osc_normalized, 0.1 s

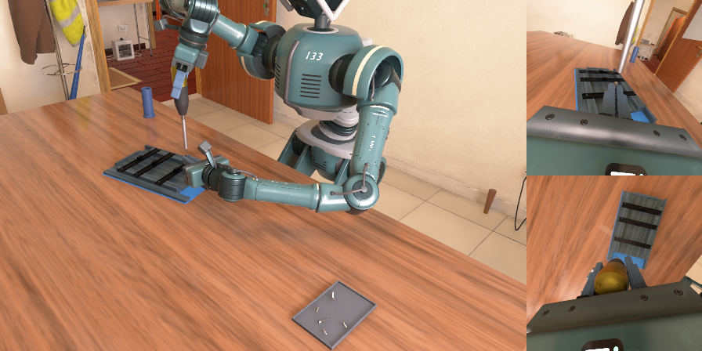R 464 -84 298, 23 -24 -94, -72 -69 0, 37. L 458 -70 103, -8 -99 -10, -100 8 1, 2. Base. Camera 1020 807 647, -60 -63 -50, -73 69 2

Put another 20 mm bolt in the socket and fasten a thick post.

[0.002, -0.001, -0.008, 0.000, 0.000, 0.000, 1.00, 0.000, 0.000, 0.000, 0.000, 0.000, 0.000, 0.99, 0.000, 0.000, 0.000]
